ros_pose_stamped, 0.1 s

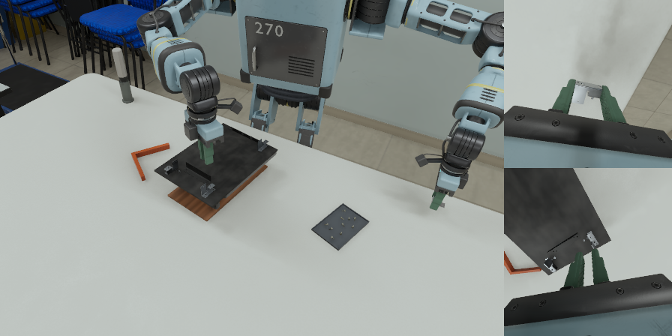R 569 -67 211, 1 2 -100, 60 80 2, 14. L 343 553 52, 1 0 -100, -99 15 -1, 42. Base. Camera 1220 262 826, -71 -22 -67, -32 95 3
right_pose: {position: {x: 0.5687, y: -0.0672, z: 0.2112}, orientation: {x: 0.318, y: 0.948, z: 0.011, w: 0.001}}
right_gripper: {position: 0.0140}
left_pose: {position: {x: 0.3429, y: 0.5527, z: 0.0524}, orientation: {x: -0.650, y: 0.760, z: -0.004, w: 0.002}}
left_gripper: {position: 0.0417}
base: {forward: 0.0000, left: 0.0000, turn_left: 0.000}

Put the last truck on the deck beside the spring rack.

right_pose: {position: {x: 0.5433, y: -0.0644, z: 0.2262}, orientation: {x: 0.481, y: 0.876, z: 0.026, w: 0.006}}
left_pose: {position: {x: 0.3446, y: 0.5371, z: 0.0794}, orientation: {x: -0.680, y: 0.733, z: -0.008, w: -0.017}}
left_gripper: {position: 0.0318}
